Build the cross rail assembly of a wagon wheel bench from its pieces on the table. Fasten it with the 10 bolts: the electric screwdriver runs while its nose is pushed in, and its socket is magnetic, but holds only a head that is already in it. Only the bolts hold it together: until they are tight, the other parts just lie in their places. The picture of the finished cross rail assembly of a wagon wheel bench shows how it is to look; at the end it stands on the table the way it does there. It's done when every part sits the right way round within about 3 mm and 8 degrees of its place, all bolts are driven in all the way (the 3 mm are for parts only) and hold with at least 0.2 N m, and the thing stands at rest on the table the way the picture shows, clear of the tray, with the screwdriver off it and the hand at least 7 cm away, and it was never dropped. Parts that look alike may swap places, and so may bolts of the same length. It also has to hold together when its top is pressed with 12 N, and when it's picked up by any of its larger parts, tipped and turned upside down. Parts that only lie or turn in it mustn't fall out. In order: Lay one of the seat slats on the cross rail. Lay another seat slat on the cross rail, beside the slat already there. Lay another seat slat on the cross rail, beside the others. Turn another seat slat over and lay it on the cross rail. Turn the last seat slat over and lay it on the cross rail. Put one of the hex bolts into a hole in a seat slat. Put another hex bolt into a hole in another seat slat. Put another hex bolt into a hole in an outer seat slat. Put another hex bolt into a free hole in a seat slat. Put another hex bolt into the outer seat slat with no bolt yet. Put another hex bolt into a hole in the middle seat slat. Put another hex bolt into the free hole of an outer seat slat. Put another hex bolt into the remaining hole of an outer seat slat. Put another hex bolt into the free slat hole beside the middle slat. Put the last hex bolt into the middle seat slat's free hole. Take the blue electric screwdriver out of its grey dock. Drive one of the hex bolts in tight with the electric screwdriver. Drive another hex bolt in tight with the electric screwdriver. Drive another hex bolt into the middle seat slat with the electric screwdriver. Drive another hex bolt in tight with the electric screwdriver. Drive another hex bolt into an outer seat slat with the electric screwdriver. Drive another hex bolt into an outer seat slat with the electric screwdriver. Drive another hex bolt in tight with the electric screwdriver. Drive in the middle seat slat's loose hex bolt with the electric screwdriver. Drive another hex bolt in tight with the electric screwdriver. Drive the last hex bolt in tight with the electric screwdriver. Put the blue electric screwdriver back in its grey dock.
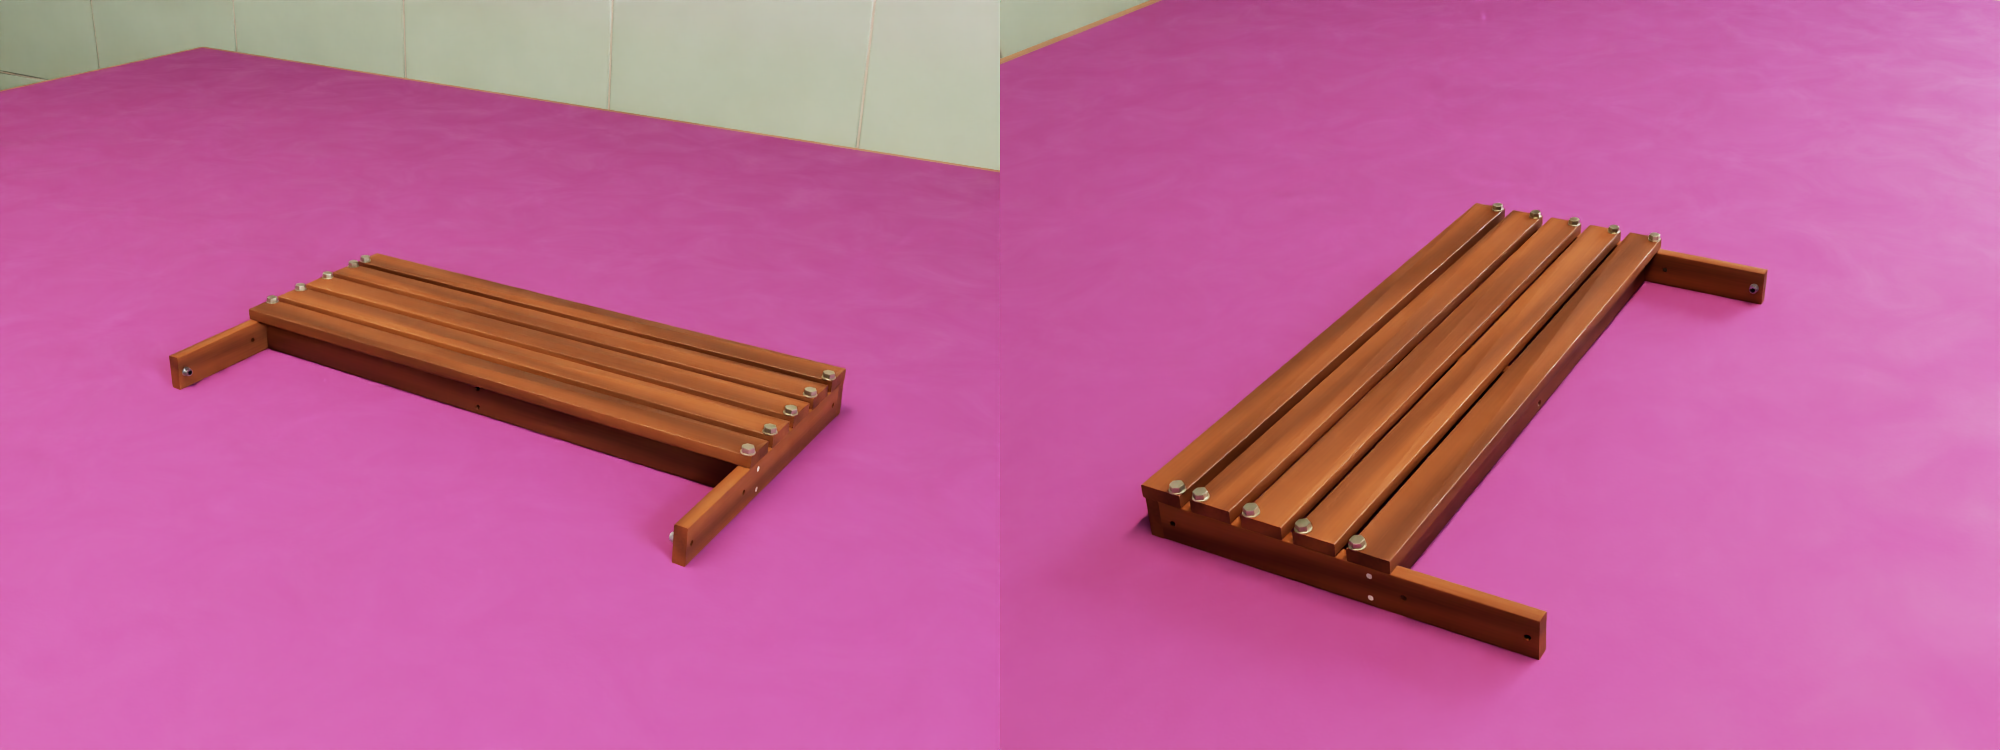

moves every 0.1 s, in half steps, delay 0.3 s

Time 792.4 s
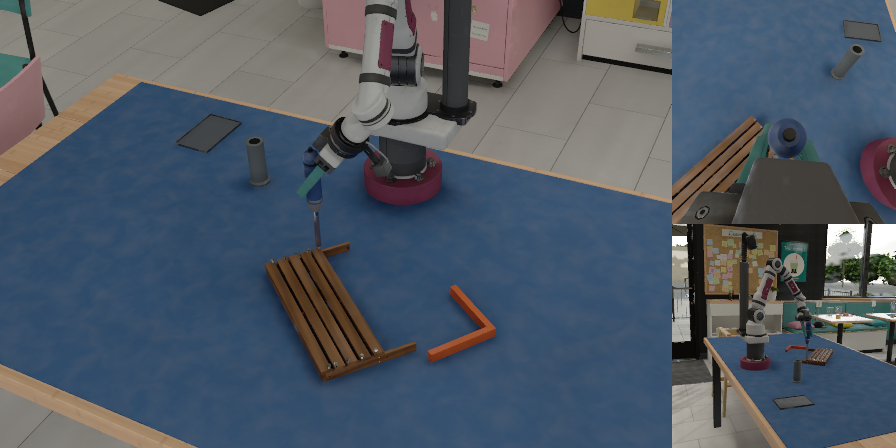C538 R471739587453582532555499583030

R504498504500536500500
R504498504500536500500
R504500502500534500500
R504500502500534502500
R504498502500528502500
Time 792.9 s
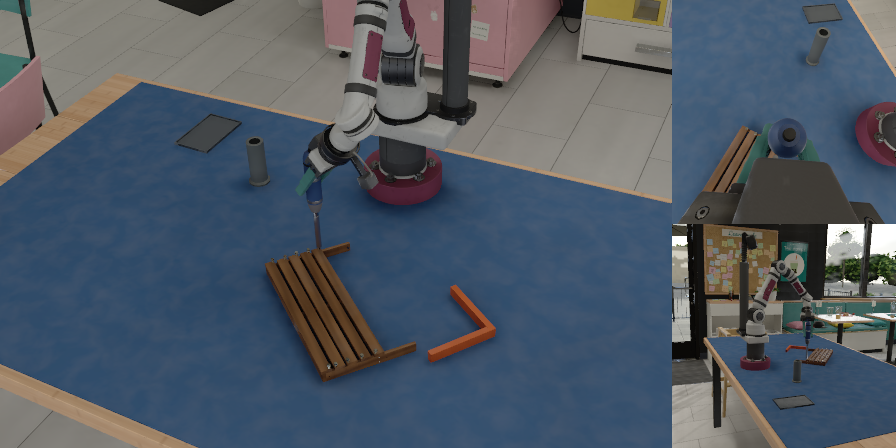C538 R472739588464582544577499564030

R502500500500516500500
hold
R500498500
hold
hold
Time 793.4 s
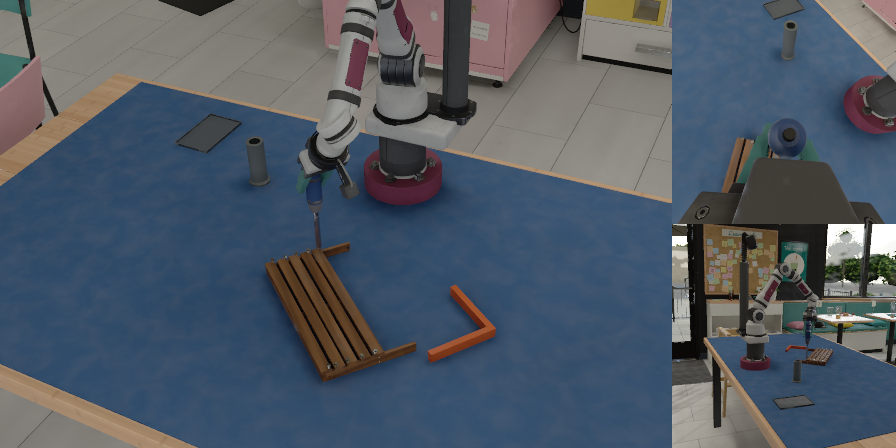C538 R473740589475582552590499544030

hold
hold
hold
hold
hold
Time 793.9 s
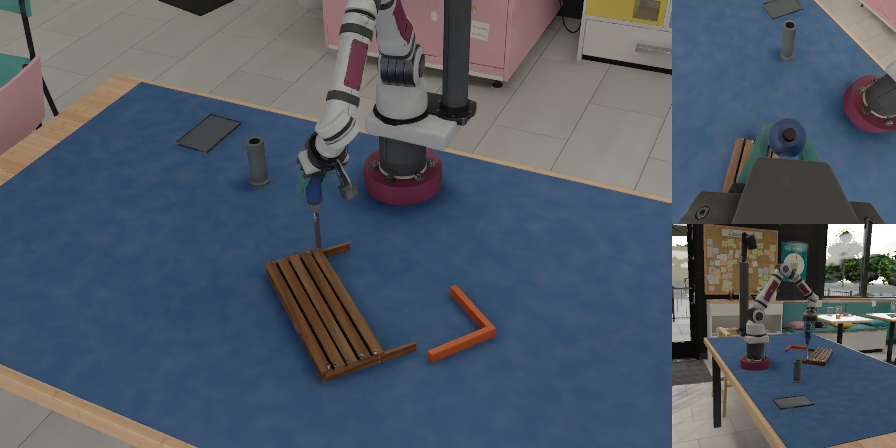C538 R473739589475582551590500544030

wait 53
R500496500
hold
R500500500
hold
R500502500
hold
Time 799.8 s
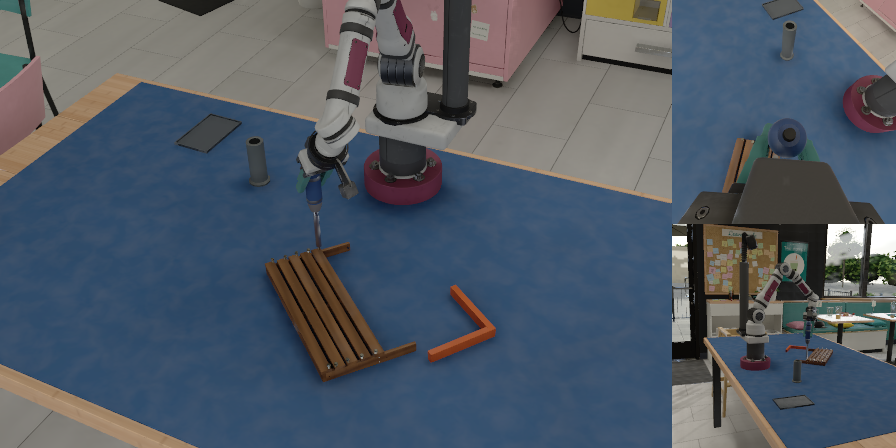C538 R473739589475582551590500544030

hold
hold
hold
hold
hold
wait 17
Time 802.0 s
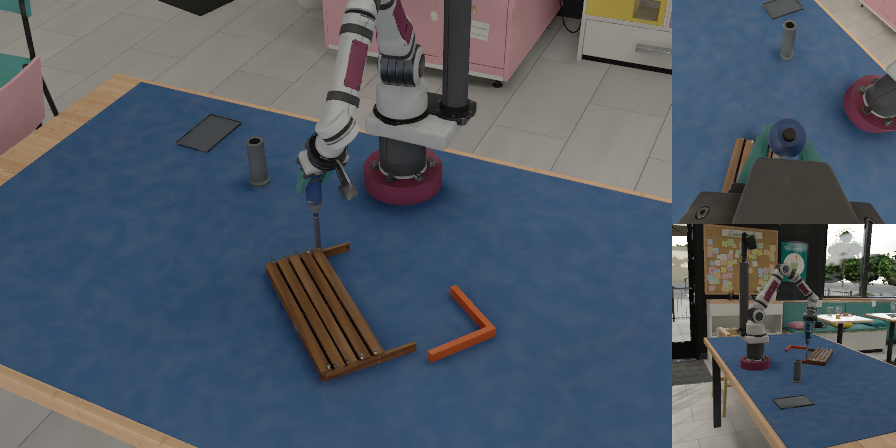C538 R473740589475582551590500544030

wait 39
R500500500
R500502500
R500504500
R500506500
hold
hold
R500504500
hold
hold
R500506500
